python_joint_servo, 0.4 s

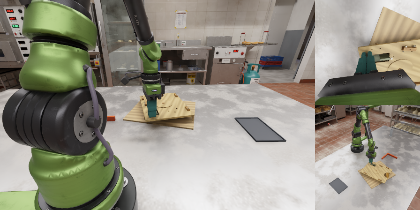R joints 17 19 -4 124 -8 42 44, 316 -114 50, 0 0 -100, 98 22 1, 5. Camera -174 -122 314, 90 -2 -43, -3 -100 -1
arm.servo_j([0.292, 0.335, -0.065, 2.167, -0.146, 0.740, 0.770])
arm.gripper.move(0.005)

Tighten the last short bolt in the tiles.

arm.servo_j([0.286, 0.338, -0.069, 2.167, -0.155, 0.741, 0.778])
arm.gripper.move(0.019)
